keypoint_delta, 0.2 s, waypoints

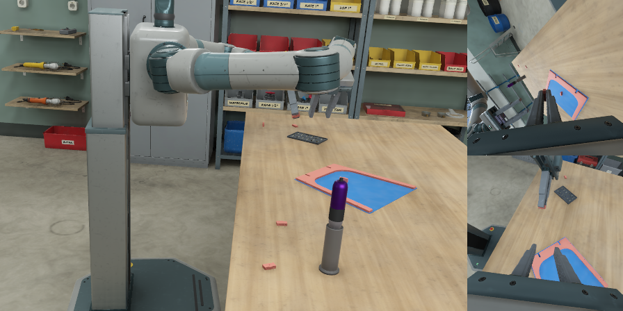R 307 401 1635, -7 86 50, 99 0 13, 46. L 252 452 1813, 9 51 -85, 33 79 51, 7. Base. Camera 632, 2 33 94, 100 -6 0

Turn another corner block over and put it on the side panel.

R499521522501500500501500500 L522501463499436466510441483 B500500500
